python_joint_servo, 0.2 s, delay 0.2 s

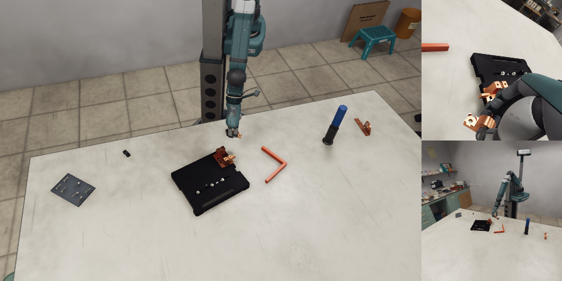R joints 92 38 111 1 9, 65 -541 97, 10 12 -99, -15 -98 -13, 10, tips 15 35 124, 23 60 125, 6 59 125. Torso joints 636. Base. Camera 81 -1397 1047, -9 64 -76, 99 14 0
arm.servo_j([1.598, 0.664, 1.944, 0.017, 0.155])
arm.gripper.move(0.010)
arm.move_thumb(0.015, 0.035, 0.124)
arm.move_index(0.023, 0.060, 0.125)
arm.move_middle(0.006, 0.059, 0.125)
torso.move(0.636)
base.move(0.000, 0.000, 0.000)

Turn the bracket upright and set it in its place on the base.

arm.servo_j([1.560, 0.689, 1.863, 0.187, -0.078])
arm.gripper.move(0.000)
arm.move_thumb(0.016, 0.045, 0.121)
arm.move_index(0.023, 0.055, 0.124)
arm.move_middle(0.006, 0.054, 0.123)
